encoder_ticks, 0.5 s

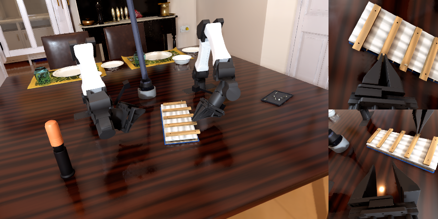R joints 2 28 106 75 35 57, 326 -128 99, -31 81 -50, 94 35 -2, 45. L joints 13 27 104 41 54 104, 417 76 42, -2 -60 -80, -100 4 0, 6. Camera 1188 -324 542, -84 29 -46, 36 93 -7
2075,2366,3255,2897,2445,2702,45,2200,2352,3237,2510,2660,3227,6

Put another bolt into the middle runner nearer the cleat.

2075,2366,3255,2897,2445,2702,45,2200,2351,3232,2520,2661,3226,21
